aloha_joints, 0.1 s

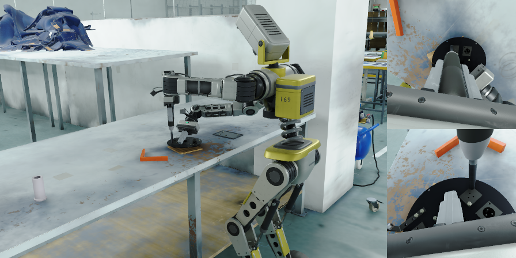R joints 51 1 -50 49 -89 68 -78, 501 110 43, -14 81 -57, 98 17 0, 0. L joints 93 26 -94 74 -86 88 79, 534 136 167, 0 -1 -100, 53 -85 1, 30. Torso joints 378. Base. Camera -794 1528 649, 62 -73 -27, -77 -64 -3
[1.618, 0.459, -1.640, 1.287, -1.505, 1.538, 1.384, 0.28, 0.887, 0.015, -0.878, 0.847, -1.559, 1.188, -1.362, 0.00, 0.378, 0.000, 0.000, 0.000]

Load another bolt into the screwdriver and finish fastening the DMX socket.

[1.611, 0.458, -1.642, 1.283, -1.506, 1.531, 1.380, 0.18, 0.887, 0.013, -0.880, 0.840, -1.561, 1.189, -1.363, 0.00, 0.378, 0.000, 0.000, 0.000]
